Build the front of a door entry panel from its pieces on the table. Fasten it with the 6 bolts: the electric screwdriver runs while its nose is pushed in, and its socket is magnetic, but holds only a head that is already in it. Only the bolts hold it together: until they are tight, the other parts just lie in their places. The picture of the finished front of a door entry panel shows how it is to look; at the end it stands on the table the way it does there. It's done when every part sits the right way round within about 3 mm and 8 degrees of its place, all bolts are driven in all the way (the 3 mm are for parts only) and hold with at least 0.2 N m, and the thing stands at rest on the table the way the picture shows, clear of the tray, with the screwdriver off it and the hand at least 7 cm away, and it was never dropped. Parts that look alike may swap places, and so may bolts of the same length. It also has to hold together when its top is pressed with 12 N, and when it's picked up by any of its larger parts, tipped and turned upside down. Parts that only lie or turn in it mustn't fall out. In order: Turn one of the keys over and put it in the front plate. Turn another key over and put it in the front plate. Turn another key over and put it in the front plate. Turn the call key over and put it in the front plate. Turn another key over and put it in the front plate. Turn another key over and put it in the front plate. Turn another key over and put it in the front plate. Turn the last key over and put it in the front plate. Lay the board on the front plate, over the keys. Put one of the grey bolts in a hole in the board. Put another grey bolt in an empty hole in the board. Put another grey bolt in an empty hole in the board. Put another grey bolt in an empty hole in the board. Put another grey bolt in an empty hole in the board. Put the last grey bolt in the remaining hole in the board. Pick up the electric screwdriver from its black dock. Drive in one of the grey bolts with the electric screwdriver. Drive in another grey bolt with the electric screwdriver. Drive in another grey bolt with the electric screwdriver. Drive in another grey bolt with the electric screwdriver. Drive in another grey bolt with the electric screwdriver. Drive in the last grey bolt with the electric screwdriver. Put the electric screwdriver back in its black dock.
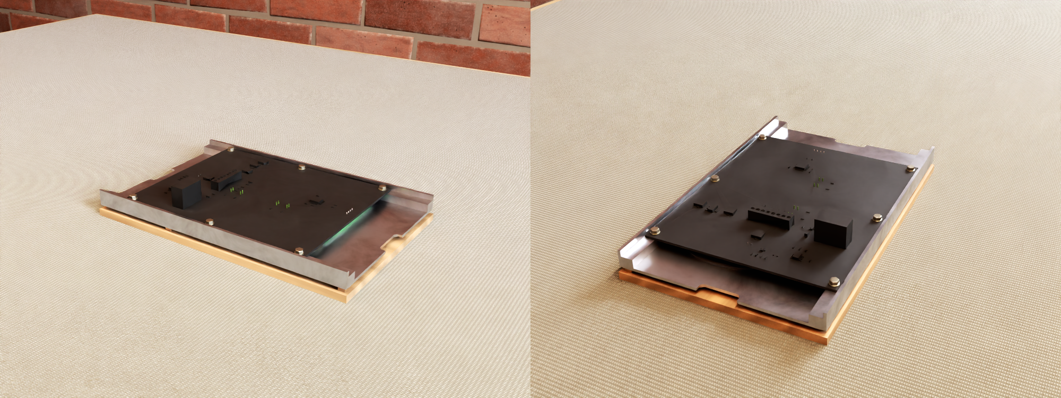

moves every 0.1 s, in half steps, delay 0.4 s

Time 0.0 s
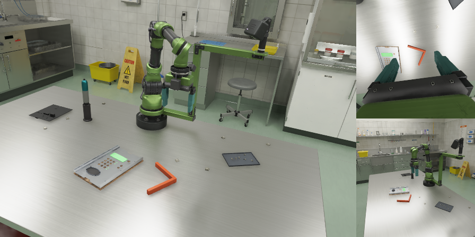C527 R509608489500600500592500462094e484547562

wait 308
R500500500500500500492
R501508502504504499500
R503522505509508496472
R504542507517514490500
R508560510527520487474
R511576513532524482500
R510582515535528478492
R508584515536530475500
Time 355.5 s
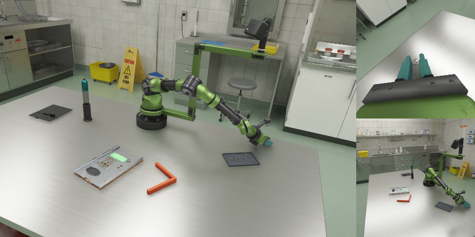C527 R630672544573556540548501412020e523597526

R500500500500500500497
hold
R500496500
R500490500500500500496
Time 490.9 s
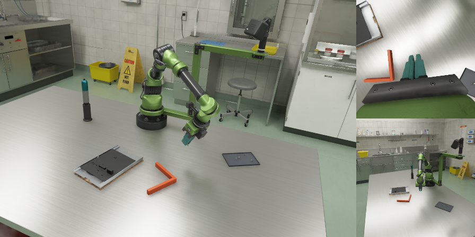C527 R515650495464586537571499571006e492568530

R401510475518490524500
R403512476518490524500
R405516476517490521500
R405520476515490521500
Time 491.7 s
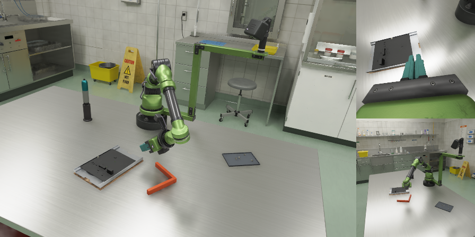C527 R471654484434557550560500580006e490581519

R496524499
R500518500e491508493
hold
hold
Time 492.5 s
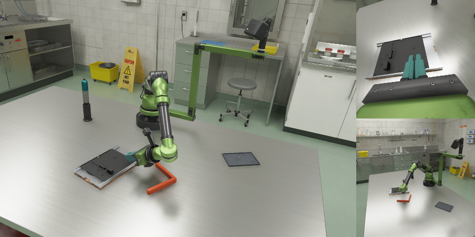C527 R462663482428548550557500582006e489589514

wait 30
R509502506
R522506518
R527510524
R519512520
R509512513
R503508505
R499506502
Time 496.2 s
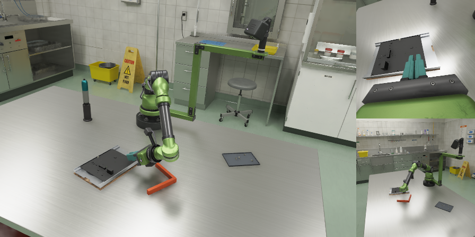C527 R465664485428548550557500582006e490588515

hold
hold
hold
hold
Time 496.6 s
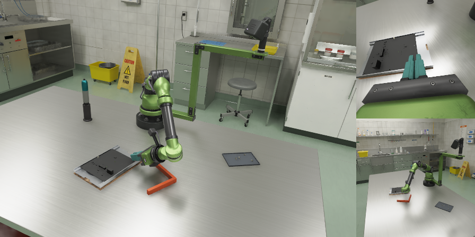C527 R467666487428548550557500582006e490588515

R498502501
R498502499
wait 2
R500500500
hold
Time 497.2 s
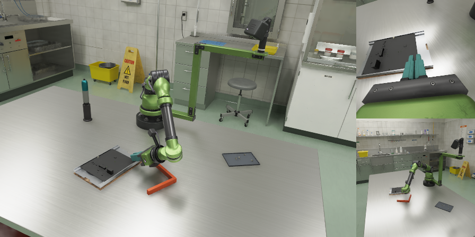C527 R466666487428548550557500582006e490588515

R501502502
hold
R498500499
hold
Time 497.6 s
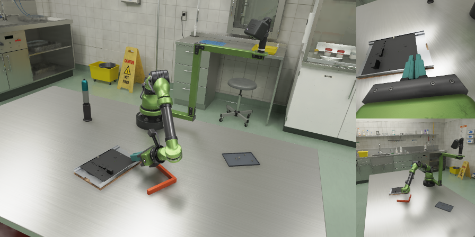C527 R466666487428548550557500582006e490588515

hold
R500502500
R502504501
hold
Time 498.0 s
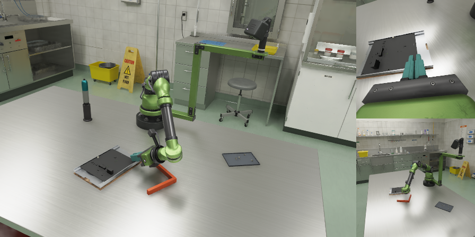C527 R466666487428548550557500582006e490588515

R500502500
hold
hold
hold
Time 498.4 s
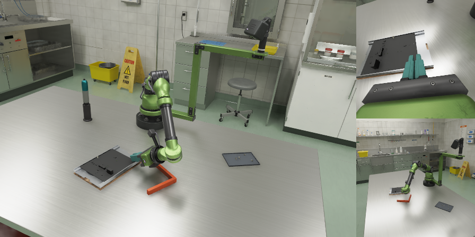C527 R466667487428548550557500582006e490589514

hold
hold
R500500500500500500514
R500500500500500500507
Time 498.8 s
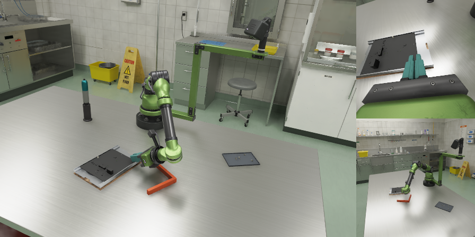C527 R466667487428548550557500582006e490589514

hold
hold
hold
hold
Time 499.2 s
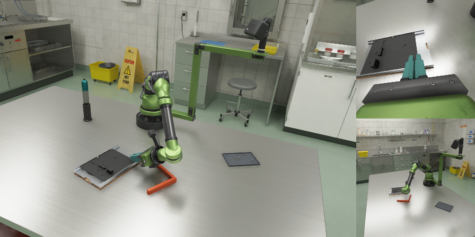C527 R466667487428548550557500582007e490589514

hold
R502496501
R502492499500500500505
R503486497
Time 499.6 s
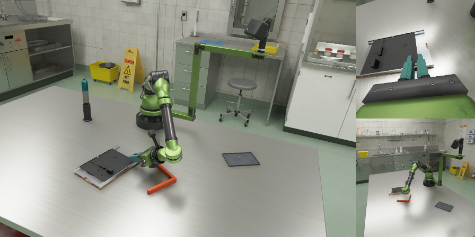C527 R466667487428548550557500582013e490589514

R504480495500500500511
R505480497
R504484499
R502492499
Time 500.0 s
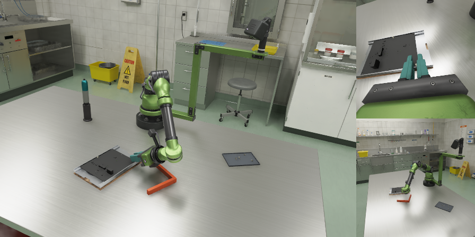C527 R467666487428548550557500582013e490588515

hold
hold
hold
hold
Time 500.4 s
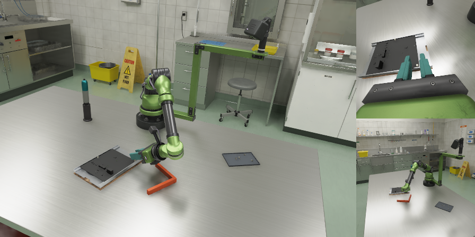C527 R468662486428548550557500582024e491586516

hold
hold
hold
hold
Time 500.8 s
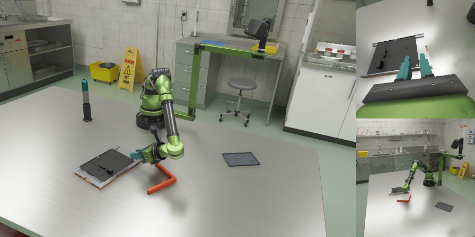C527 R468662486428548550557500582024e491586516

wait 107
R502496501
R506488502498496499500
R516476502499490498500
R536466504498478493500
R556464507494468490500
R572466509493456488500
R584468511494450484500e512444549
R589472510497446482500
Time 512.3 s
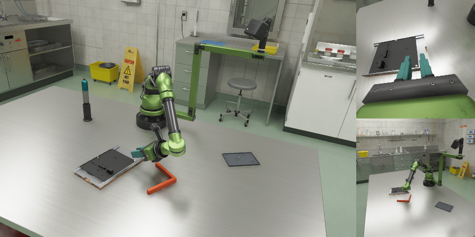C527 R470658486426549546552500585024e493581519

R591478508498446483500
R593484507501446482500
R595488507501444482500
R597488510503444482500
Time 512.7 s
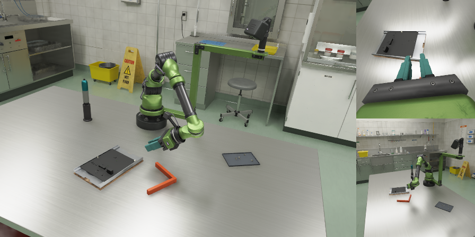C527 R487651489421559517521500598024e495568530

R597490510505444481500
R599494510509444482500
R601496511511444484500
R599500509511444484500
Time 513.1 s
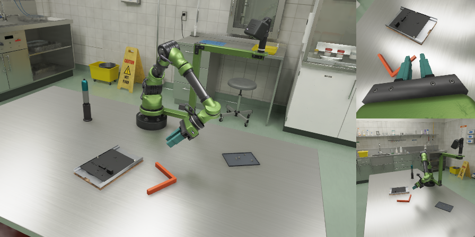C527 R507647490430570484478500598024e498561539

R599502509512444485500e499500498
R601506509514444487500
R601508509514444487500
R601512511515444490500
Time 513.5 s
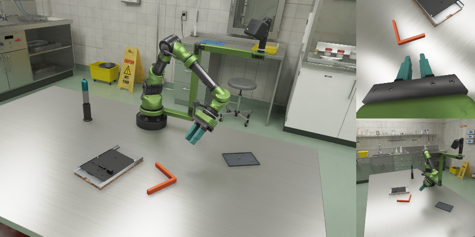C527 R529646493451579464439499579024e499559543

R601514511517444492500
R601518509519444493500
R601522509518444495500
R599526510518446497500
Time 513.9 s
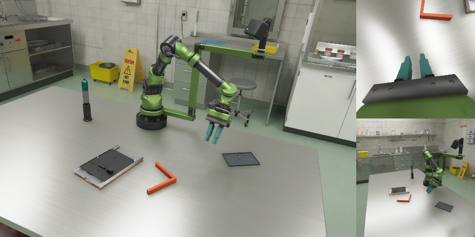C527 R552648495477587457412500547024e500561540

R598532512519446499500
R596536512518446503500
R590540512516452502500
R574544510512460501500
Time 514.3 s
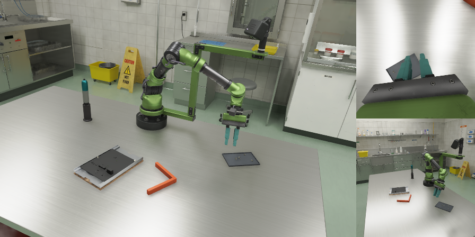C527 R574652497498593464400500506024e507570534

R552544506510470503500
R530542504506482502500e525546490
R514536502
R504526499500498500500
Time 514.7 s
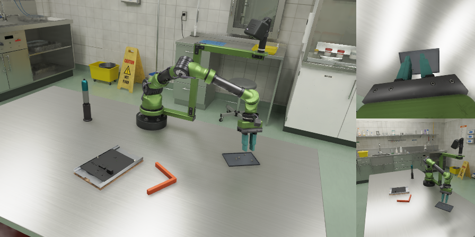C527 R594660500508597478405500468024e518584530

R502514501
R500506500
hold
hold
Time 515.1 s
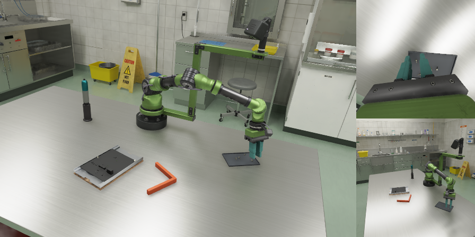C527 R600668501509598482409500458024e522591528

hold
hold
hold
hold
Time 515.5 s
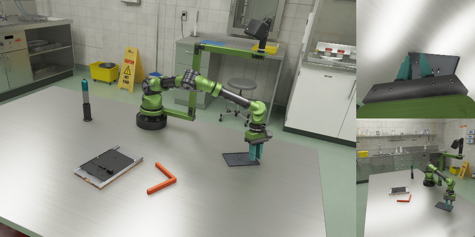C527 R600669501509598482410500457024e523591528

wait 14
R500500500500500500494
hold
hold
hold
R500500500500500500494
hold
hold
R499506502500498500500
R499510504500496500500
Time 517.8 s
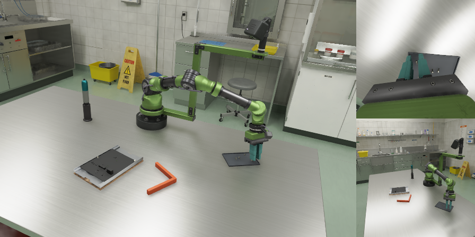C527 R600669501509598482410500457012e522591528

R499516504500496500500
R501520502500494500503
R499518502
R499514502
R500508500500500500496
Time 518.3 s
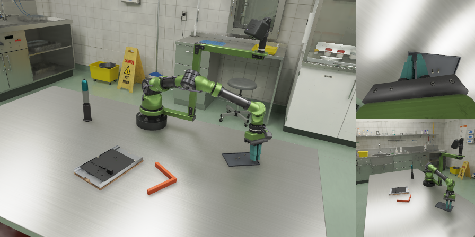C527 R600671501509598482410500456012e522592528

R501504498
hold
R500504500498500499506
hold
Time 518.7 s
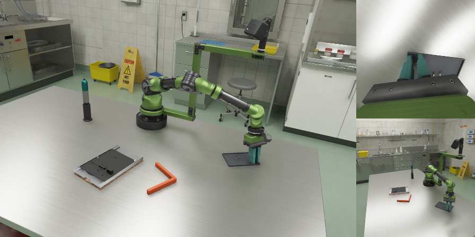C527 R600674502509598483411500454015e523593527

hold
R500504500
hold
hold
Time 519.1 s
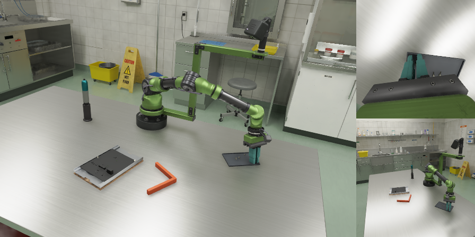C527 R600674502509598482411500454011e523593527

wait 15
R500502500
hold
R500500500500500500496
hold
hold
R500500500500500500497
hold
hold
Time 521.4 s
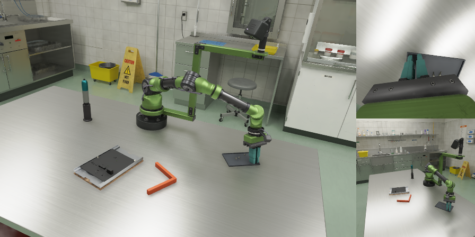C527 R600674502509598482411500454011e523593527

R500500500500500500504
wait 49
R500496500
R500488500
R495476496500502500500
R487464494499506498500
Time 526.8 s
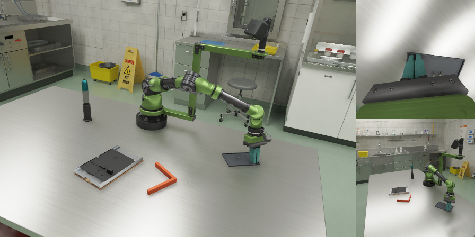C527 R600674502509598482411500453006e523593527

R468458489495514496500
R447454483488522497500
R425456477485530496500e441438504
R412458474483536495500
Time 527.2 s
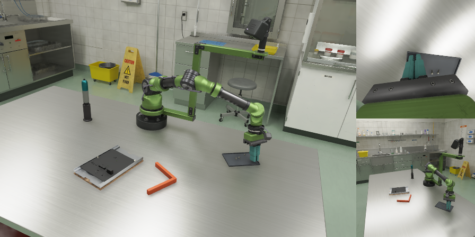C527 R599669501510598481411500455006e521590528

R404464472483540495500
R399468468480542499500
R398472470479542501500
R398476470479542501500
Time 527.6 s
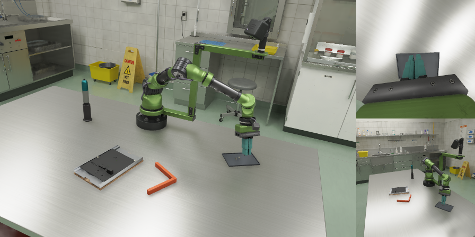C527 R584659496508595469403500475006e508576529

R396480471479542502500
R396482471478542504500e479472525
R398486472478544506500
R398490472479544509500
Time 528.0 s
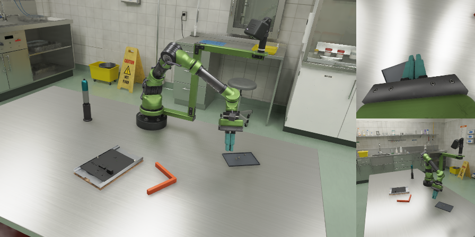C527 R561653490497588453400501507006e498564536

R400492473480544511500
R400494473480542511500
R401496475482542514500
R401498475482542514500
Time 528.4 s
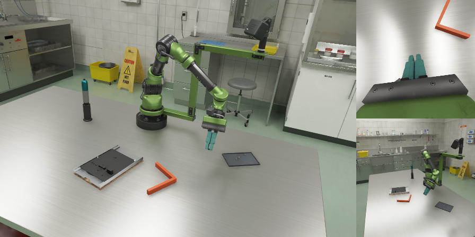C527 R539650484477579444408500538006e494559541

R404500474484542514500
R404502474485544517500
R403504476486544519500
R403504476488542520500e504532464
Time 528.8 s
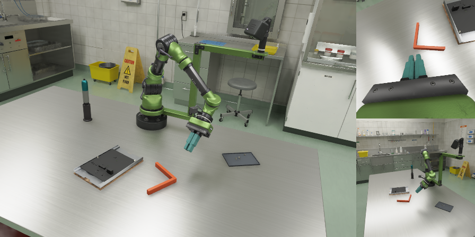C527 R517649478452568445425500566006e495559541

R405506476488542520500
R405510474490542520500
R407512475492542521500
R407512475494542521500
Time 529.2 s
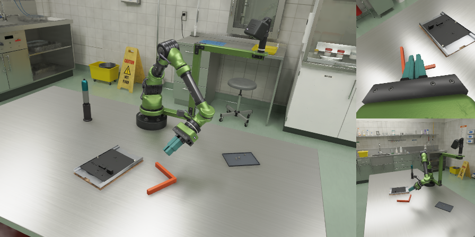C527 R495650472427554458450499587006e496565534

R409514475496540522500
R413518476499538520500
R429522479499530518500
R448526484498522514500
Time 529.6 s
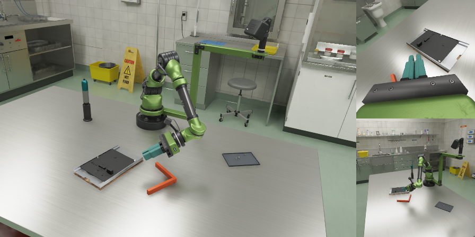C527 R474652467410539483481500598006e498575525

R469530492500514508500
R486530496
R496524499e492518492
R500518500
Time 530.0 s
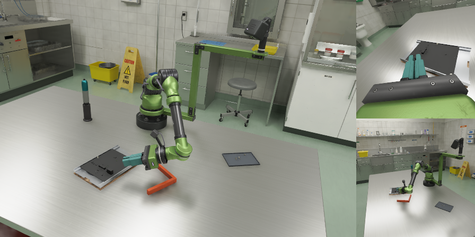C527 R459657462404527505505500600006e498590516

hold
R502502501
hold
hold
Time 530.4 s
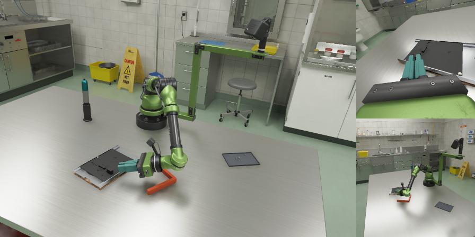C527 R457662462404525507508500600006e497596513

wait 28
R499502504
R499504520
R497506534
R493510533
R491514525500502500500
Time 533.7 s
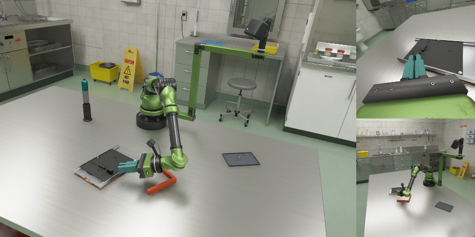C527 R457662462404525507507500600006e497596513

R493510511
R495506503
R498504499
hold
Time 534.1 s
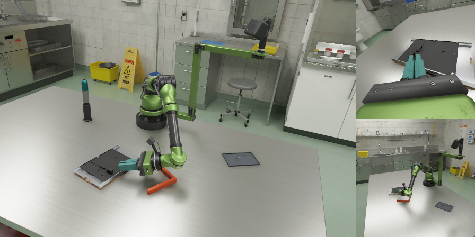C527 R456664468404525507507500600006e496592514

R500500500
R498502501
hold
R498502499
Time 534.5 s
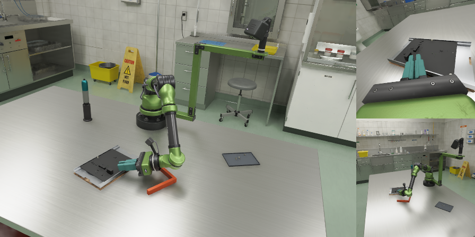C527 R455666469404525508508500600006e496593514

R499500498
R501500498
hold
hold
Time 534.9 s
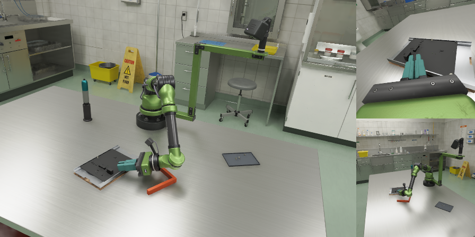C527 R455666469404525508508500600006e495593514

R500500500
R499502502
hold
R498502499
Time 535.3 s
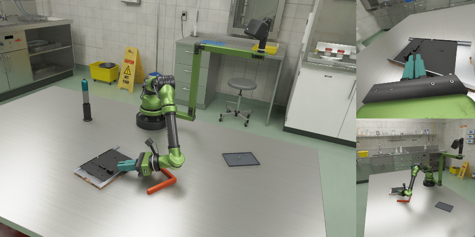C527 R455666469404525508508500600006e495593514

hold
R499500498
R501502498
R500502500
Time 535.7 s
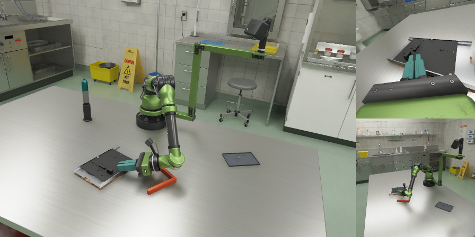C527 R455666469404525508508500600006e495593514

hold
hold
hold
hold
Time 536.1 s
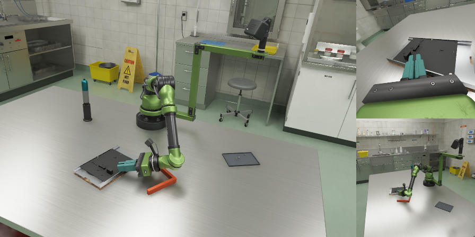C527 R455667469404525508508500600006e496594514

hold
hold
R500500500500500500514
R500500500500500500507
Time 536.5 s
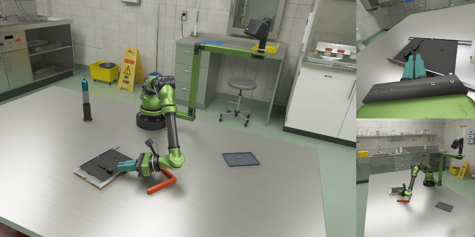C527 R455667469404525508508500600006e495593514

hold
hold
hold
hold
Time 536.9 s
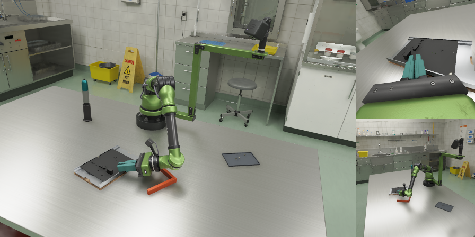C527 R455667469404525508508500600006e495593514

hold
R500496500
R502492501500500500505
R504484499
